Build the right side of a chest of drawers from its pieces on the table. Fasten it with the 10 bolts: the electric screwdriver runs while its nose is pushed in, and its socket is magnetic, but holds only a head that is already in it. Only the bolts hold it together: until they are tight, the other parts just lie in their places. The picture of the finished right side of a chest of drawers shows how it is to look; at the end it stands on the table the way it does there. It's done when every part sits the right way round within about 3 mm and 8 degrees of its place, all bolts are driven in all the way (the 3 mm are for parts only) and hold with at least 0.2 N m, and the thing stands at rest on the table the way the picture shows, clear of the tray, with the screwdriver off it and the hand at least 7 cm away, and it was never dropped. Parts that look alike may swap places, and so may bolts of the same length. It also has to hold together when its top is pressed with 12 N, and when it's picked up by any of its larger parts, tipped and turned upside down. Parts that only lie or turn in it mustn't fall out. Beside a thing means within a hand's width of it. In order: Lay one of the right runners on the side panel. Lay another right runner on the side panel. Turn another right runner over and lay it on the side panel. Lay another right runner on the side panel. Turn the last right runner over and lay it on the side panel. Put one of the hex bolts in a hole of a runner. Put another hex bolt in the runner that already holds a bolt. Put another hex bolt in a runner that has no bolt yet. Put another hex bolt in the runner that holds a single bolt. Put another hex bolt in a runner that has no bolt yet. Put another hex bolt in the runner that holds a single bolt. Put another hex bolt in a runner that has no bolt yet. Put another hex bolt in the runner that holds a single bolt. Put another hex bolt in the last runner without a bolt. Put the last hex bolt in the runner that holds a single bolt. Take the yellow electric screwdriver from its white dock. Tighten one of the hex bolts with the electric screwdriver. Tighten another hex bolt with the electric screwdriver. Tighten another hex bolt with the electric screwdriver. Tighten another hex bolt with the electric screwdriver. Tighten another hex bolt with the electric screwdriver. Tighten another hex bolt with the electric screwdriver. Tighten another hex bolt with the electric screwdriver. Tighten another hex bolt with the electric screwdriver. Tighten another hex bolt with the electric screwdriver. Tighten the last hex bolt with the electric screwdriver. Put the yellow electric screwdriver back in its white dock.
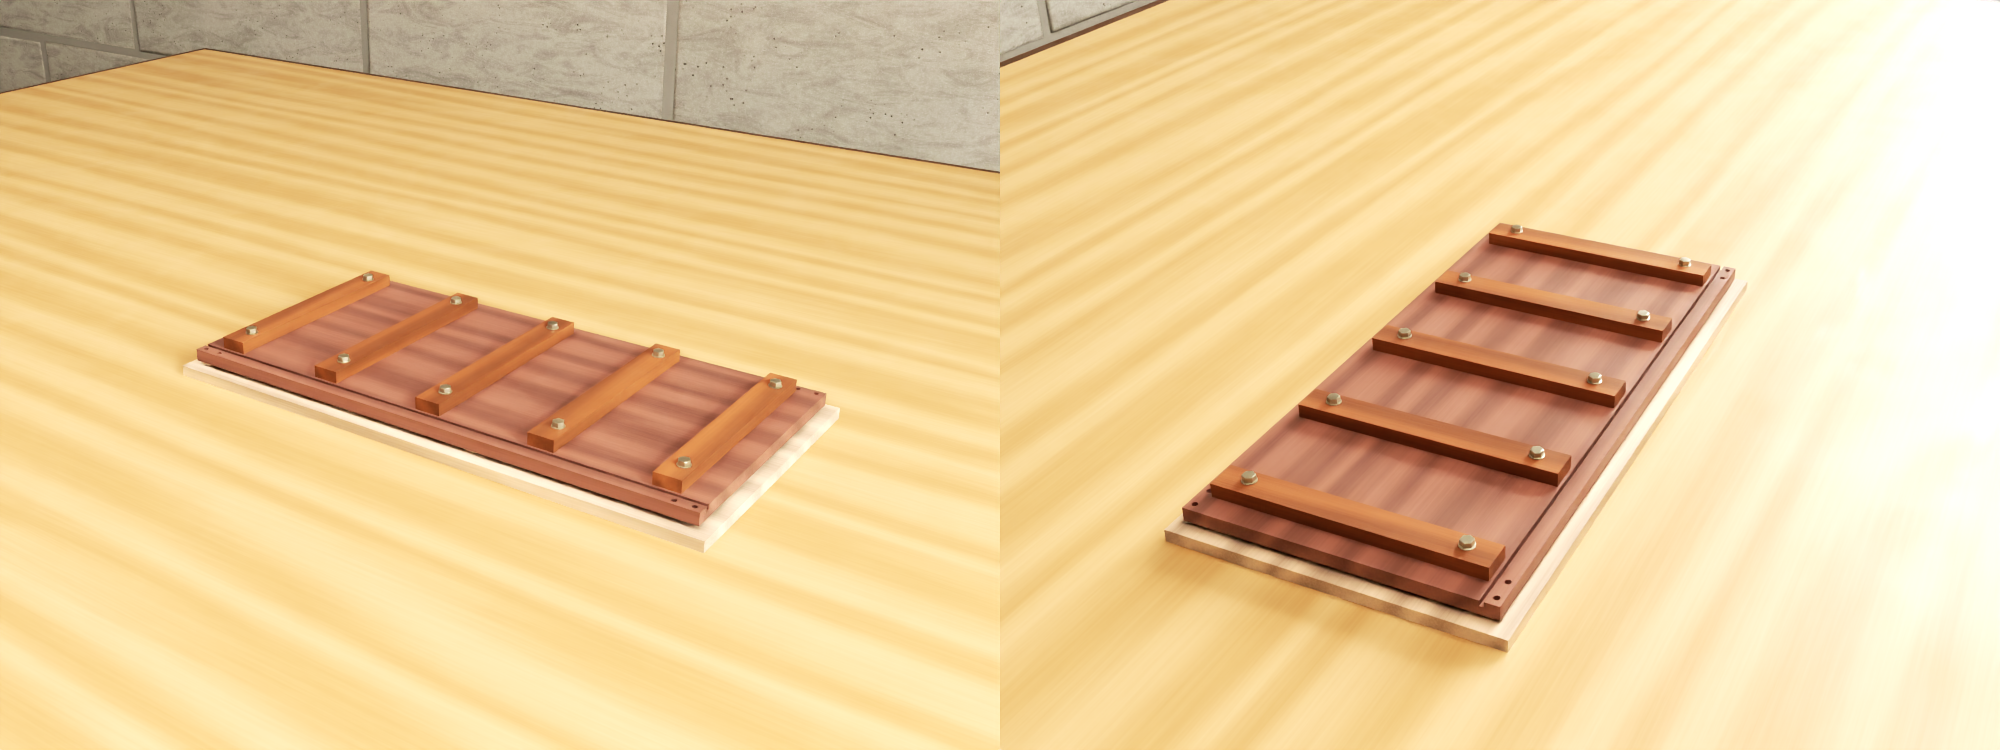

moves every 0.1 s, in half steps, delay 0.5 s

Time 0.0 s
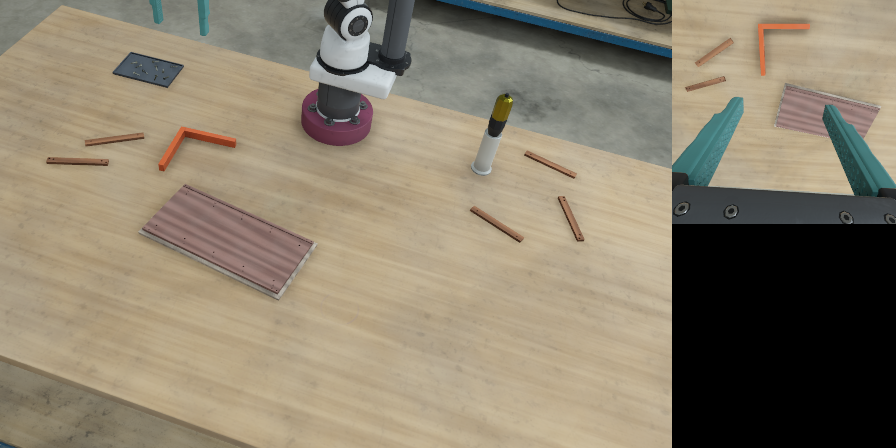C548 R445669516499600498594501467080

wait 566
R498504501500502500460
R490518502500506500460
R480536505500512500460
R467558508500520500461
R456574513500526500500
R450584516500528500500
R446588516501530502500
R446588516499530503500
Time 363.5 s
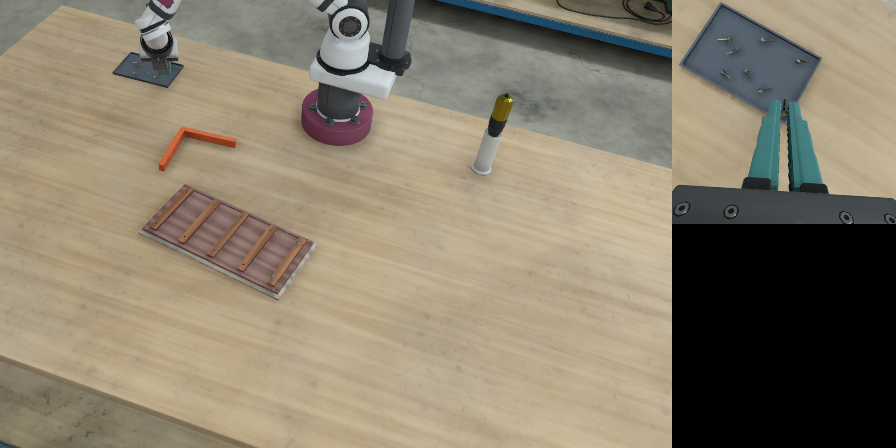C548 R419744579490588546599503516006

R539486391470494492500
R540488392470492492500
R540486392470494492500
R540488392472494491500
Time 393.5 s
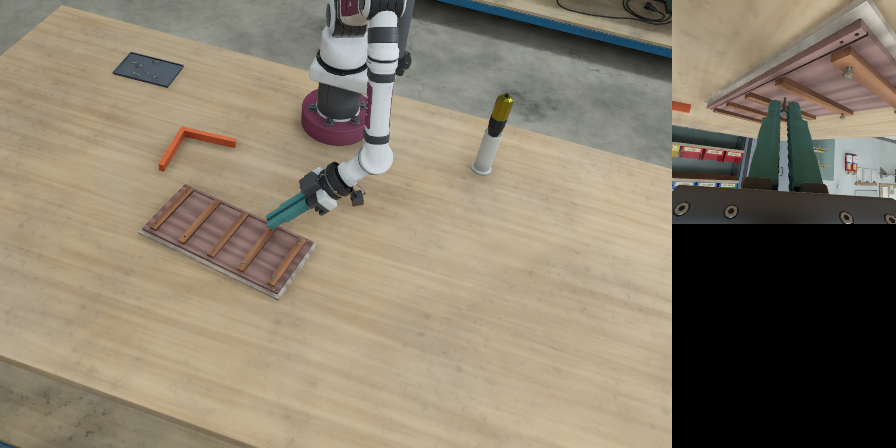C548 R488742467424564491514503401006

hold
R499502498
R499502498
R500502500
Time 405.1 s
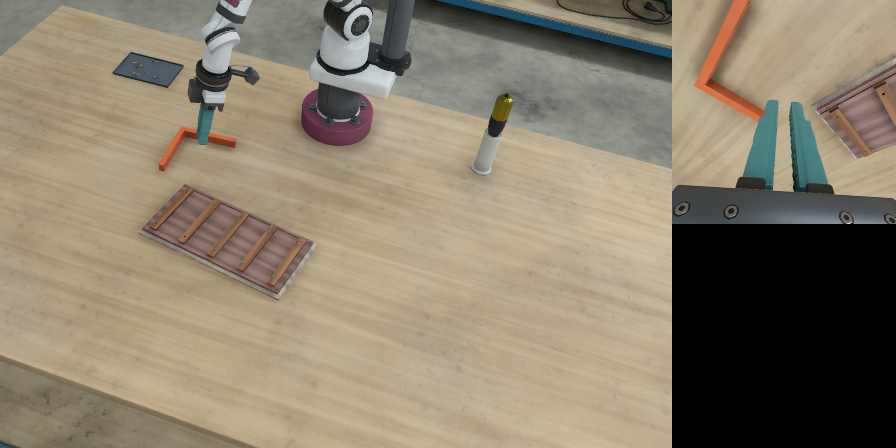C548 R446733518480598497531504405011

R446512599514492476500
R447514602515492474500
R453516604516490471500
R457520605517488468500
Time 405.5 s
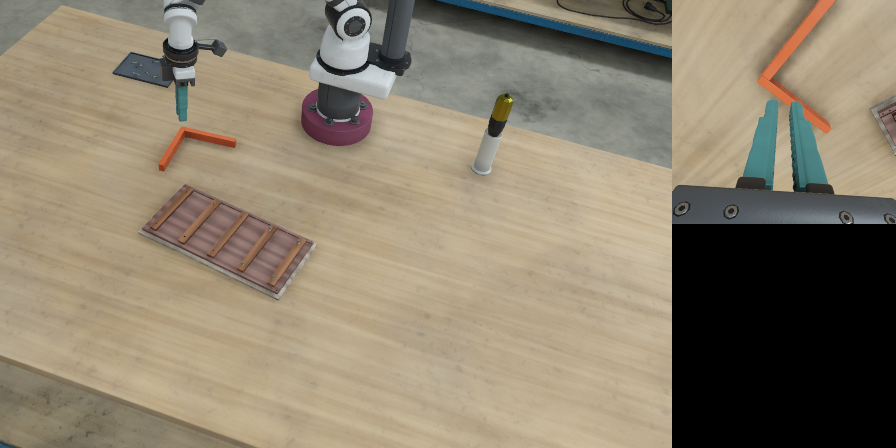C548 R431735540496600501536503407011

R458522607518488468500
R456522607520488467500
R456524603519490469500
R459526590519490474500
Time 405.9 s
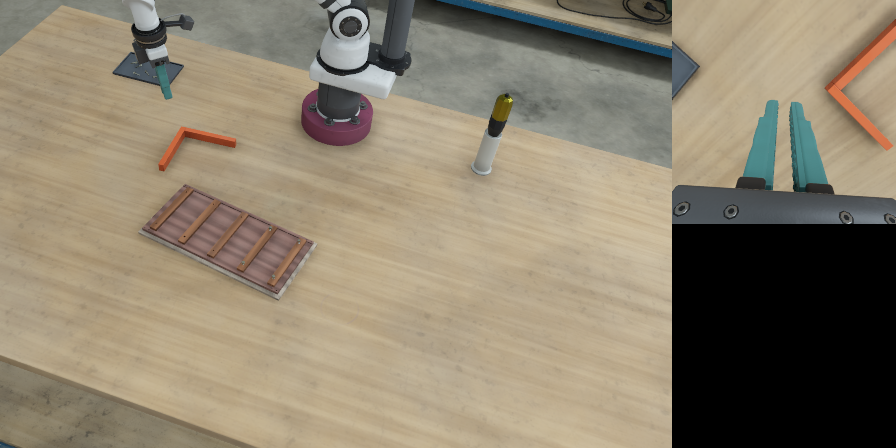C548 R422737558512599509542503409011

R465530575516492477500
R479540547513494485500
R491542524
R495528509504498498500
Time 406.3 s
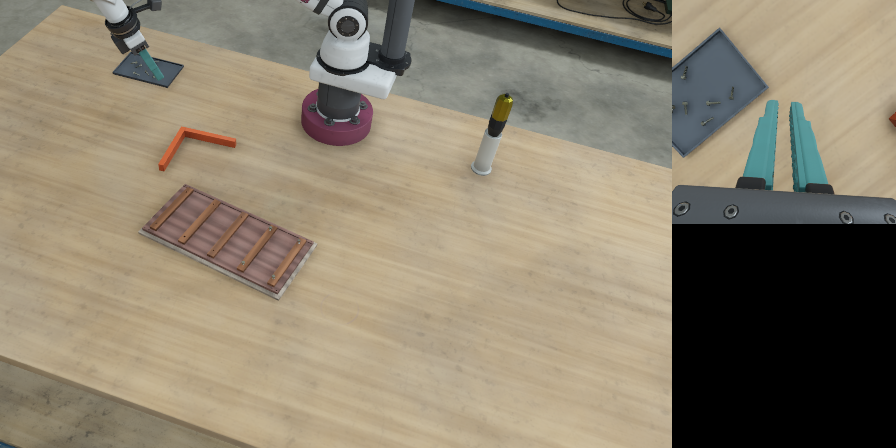C548 R413742582536591522551501414011

hold
hold
hold
hold
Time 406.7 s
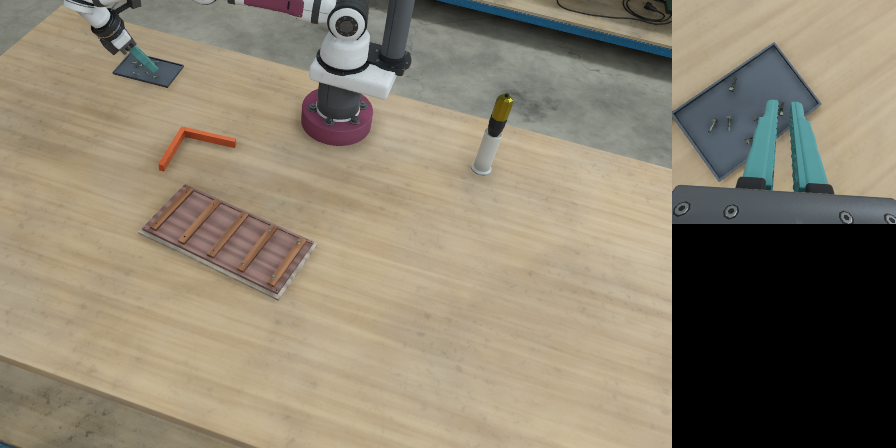C548 R410748590543585529554502416011

hold
hold
hold
hold
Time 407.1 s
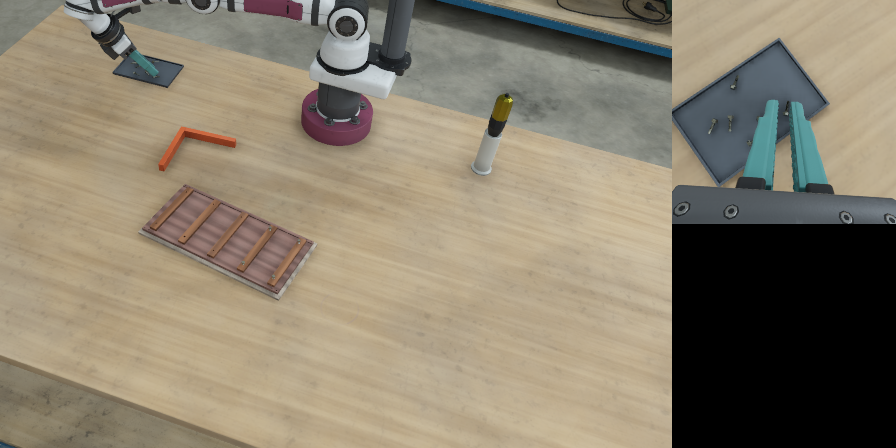C548 R409750591543585530554502416011

hold
hold
hold
hold
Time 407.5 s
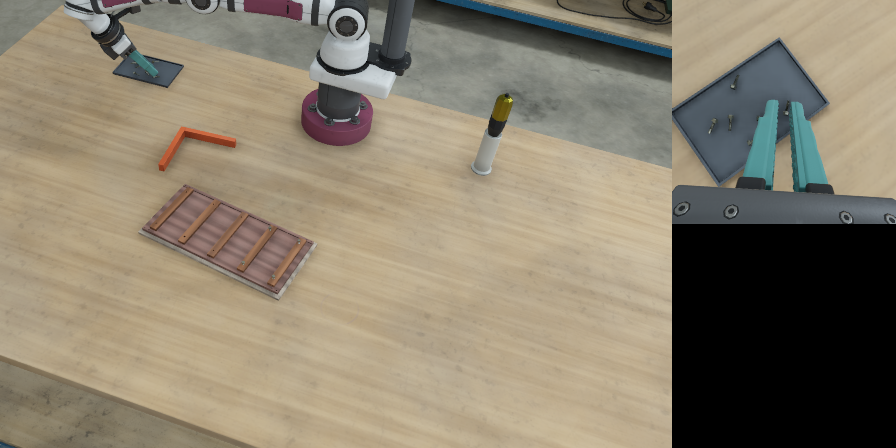C548 R409750591543585530554502416011

hold
hold
hold
hold
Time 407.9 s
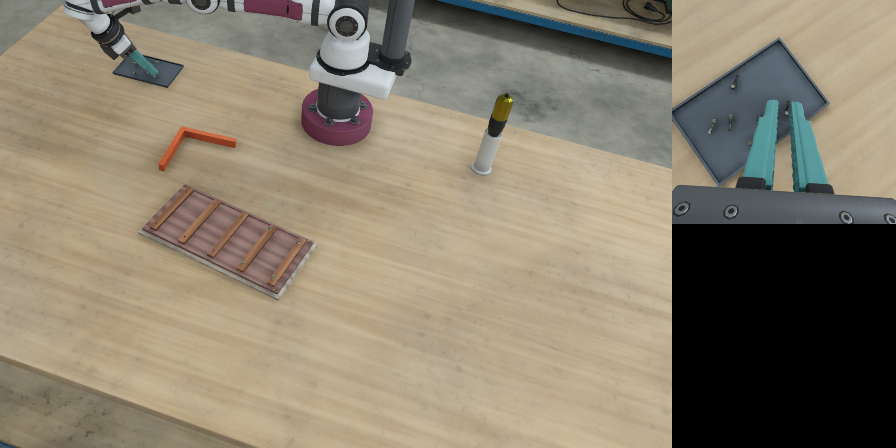C548 R409750591543585530554502416011

hold
hold
hold
hold
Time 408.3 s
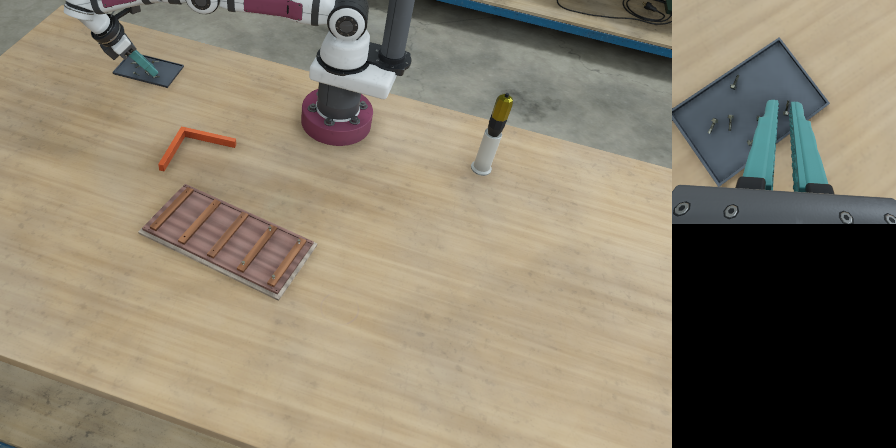C548 R409750591543585530554502416011

hold
hold
hold
hold
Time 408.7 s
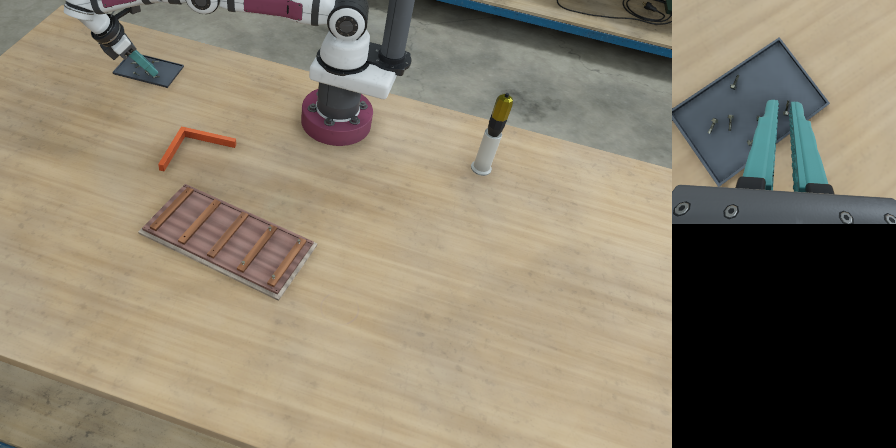C548 R409750591543585530554502416011

hold
hold
hold
hold
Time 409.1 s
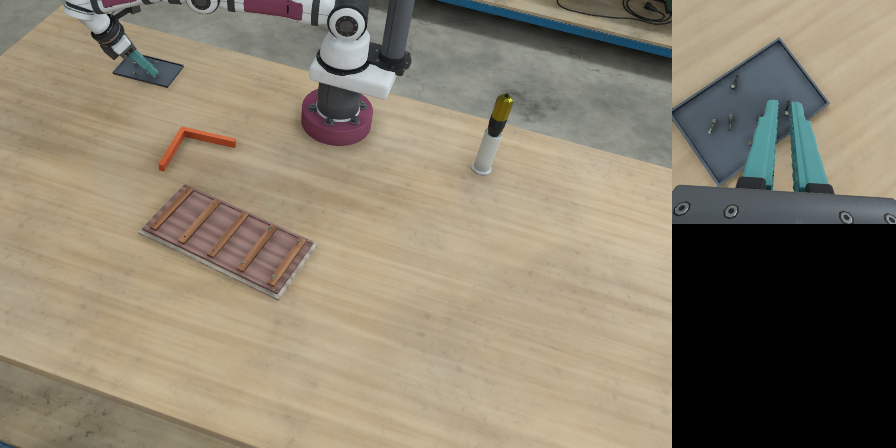C548 R409750591543585530554502416011

hold
hold
hold
hold
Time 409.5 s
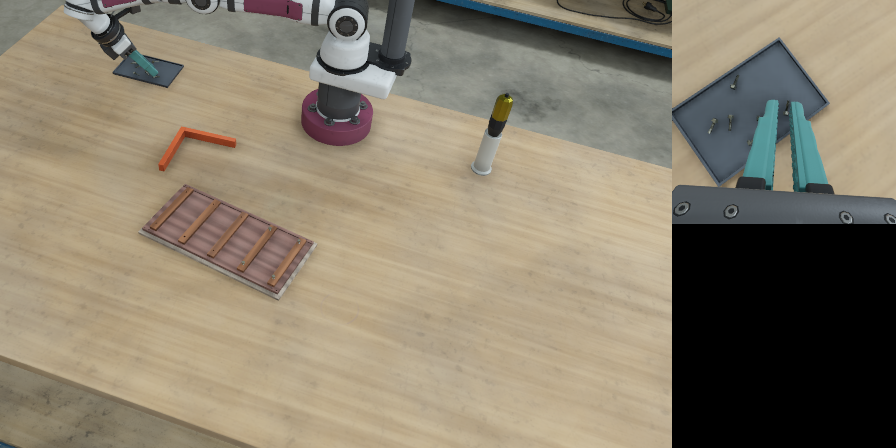C548 R409750591543585530554502416011

hold
hold
hold
hold
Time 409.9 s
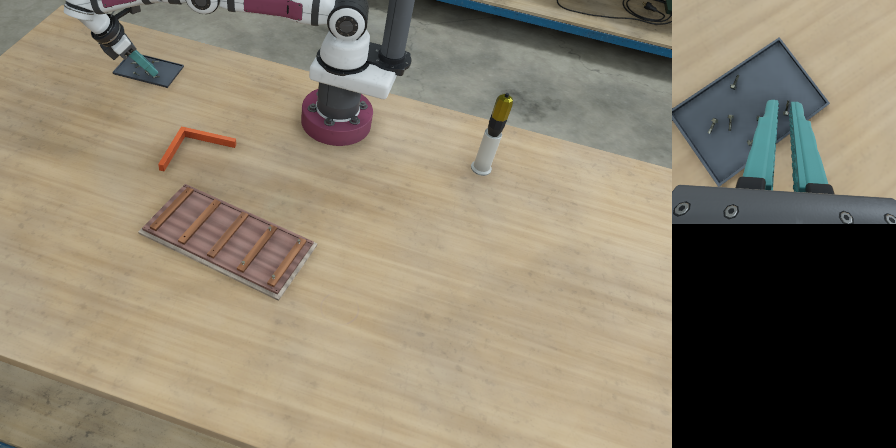C548 R409750591543585530554502416011

hold
R502506499500504500500
R503512497500506500500
R503516497
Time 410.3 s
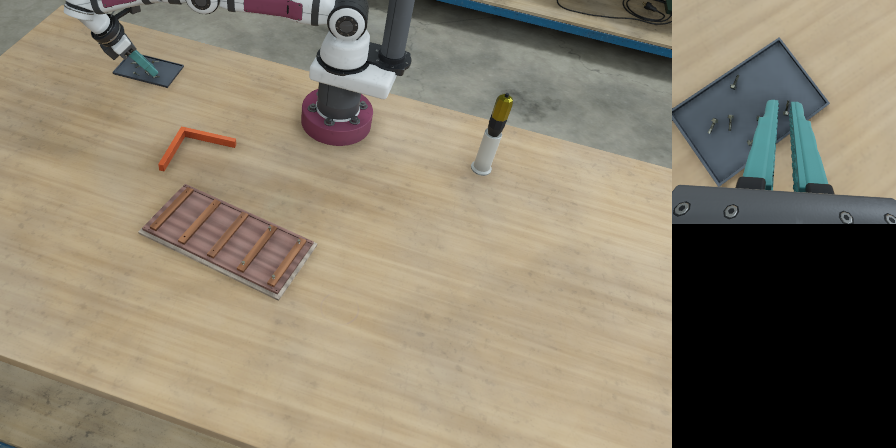C548 R409750591543585530554502416011

R501514497500502500500
hold
R500504500
R500502500500500500489
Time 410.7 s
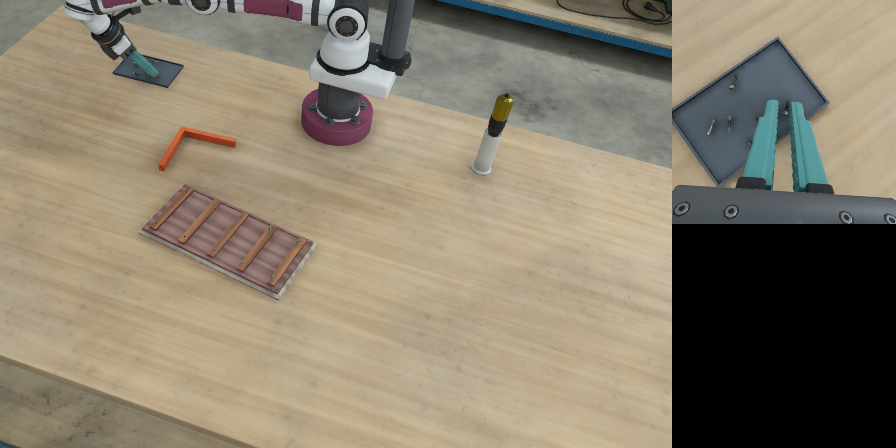C548 R410751590544585529552502414011

hold
hold
hold
hold
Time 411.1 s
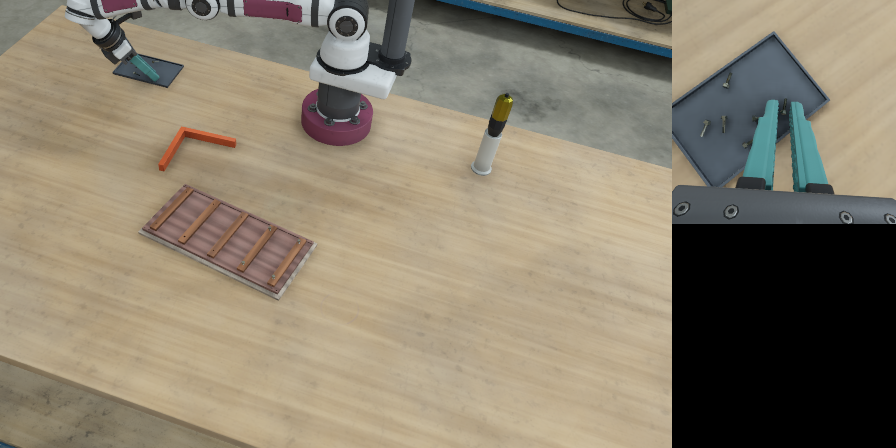C548 R410753590544585529551502414011

hold
hold
hold
hold
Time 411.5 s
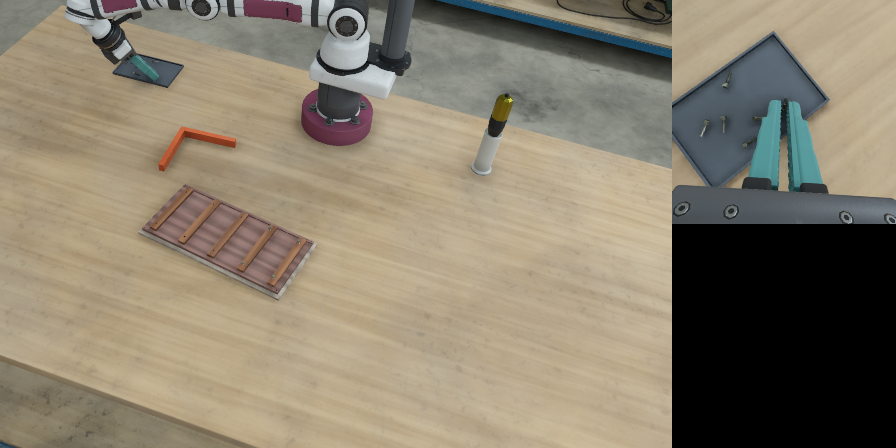C548 R410753590544585529551502414006

hold
hold
hold
hold
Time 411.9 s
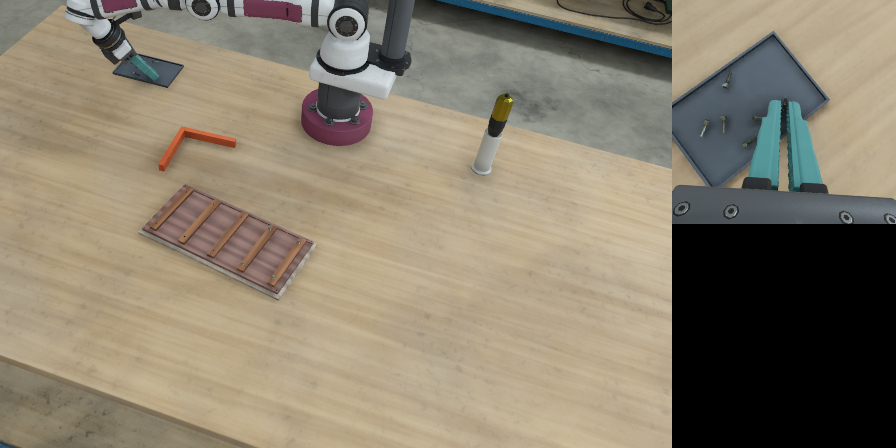C548 R410753590544585529551502414006

hold
hold
hold
hold
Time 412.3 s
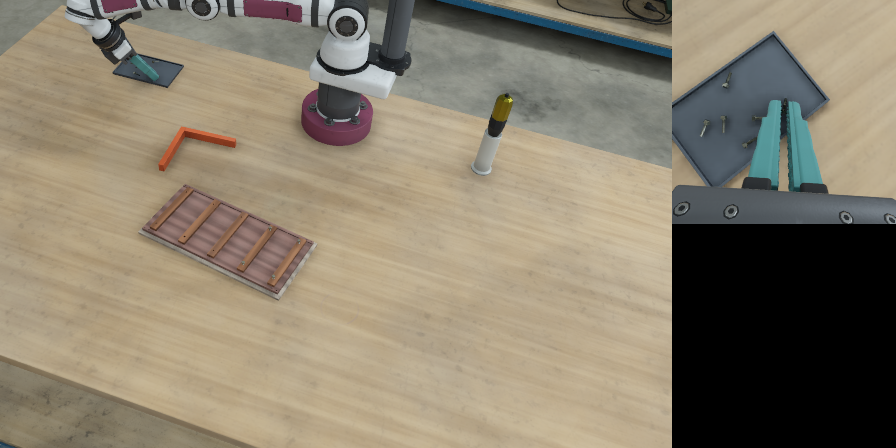C548 R410753590544585529551502414006

hold
hold
hold
hold
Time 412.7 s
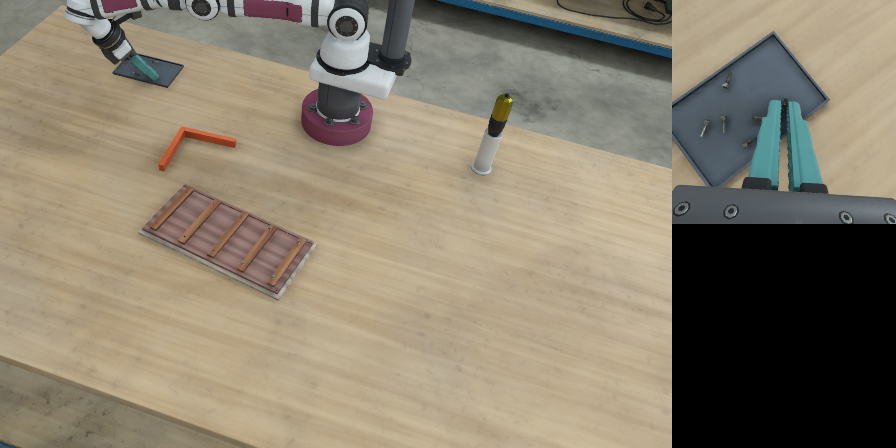C548 R410753590544585529551502414006

hold
hold
hold
hold
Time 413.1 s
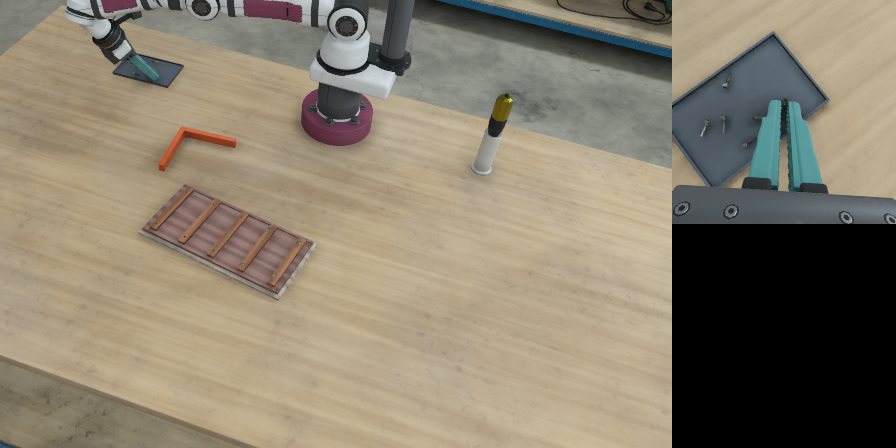C548 R410753590544585529551502414006

hold
hold
hold
hold
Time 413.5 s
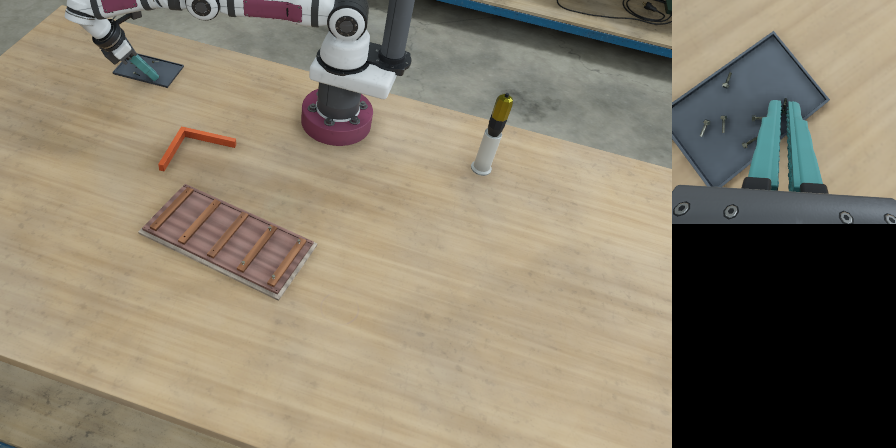C548 R410753590544585529551502414006

hold
hold
hold
hold
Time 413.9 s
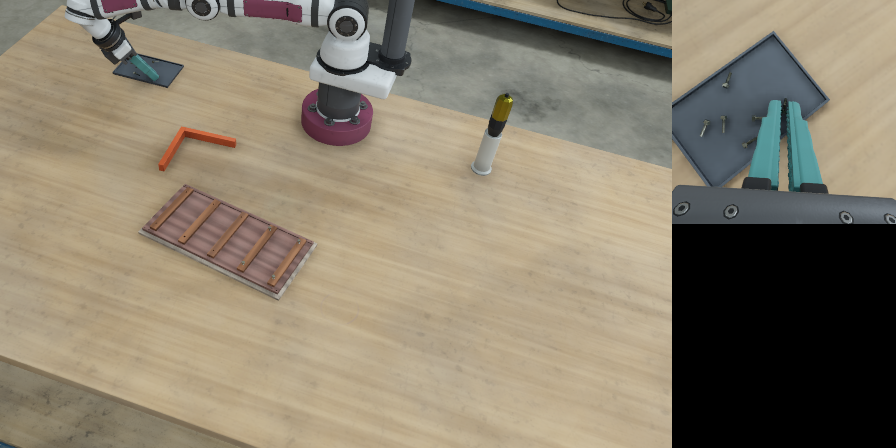C548 R410753590544585529551502414006

hold
hold
hold
hold
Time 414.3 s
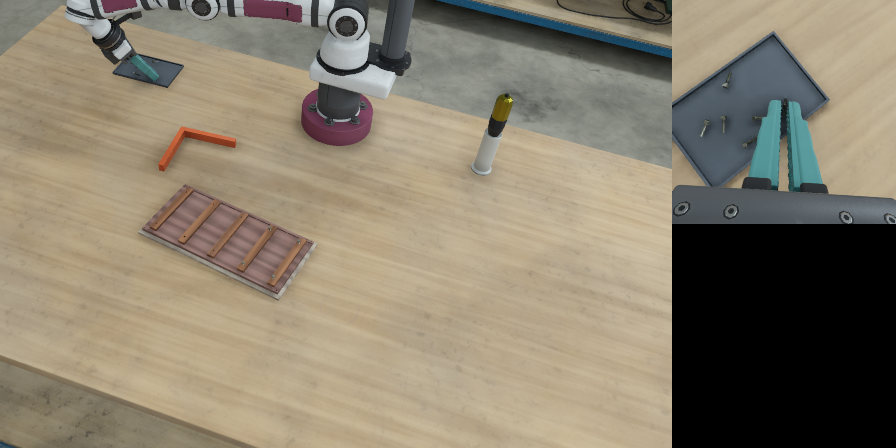C548 R410753590544585529551502414006

hold
hold
hold
hold
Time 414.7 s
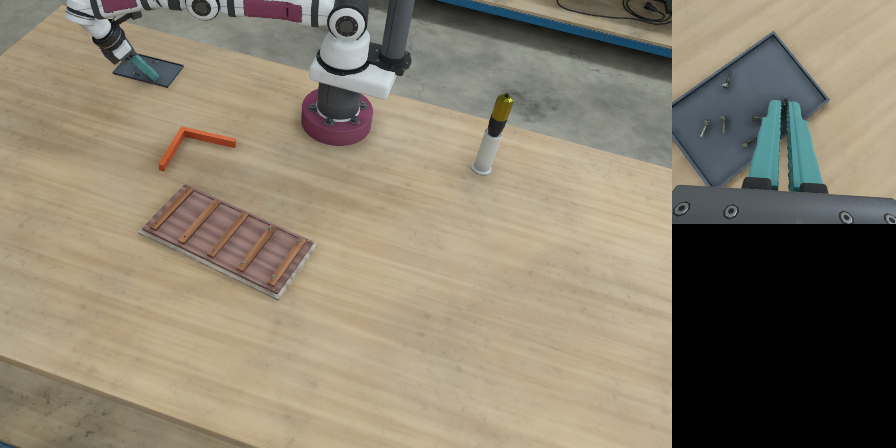C548 R410753590544585529551502414006

hold
hold
R500498500
R502482495498504505500
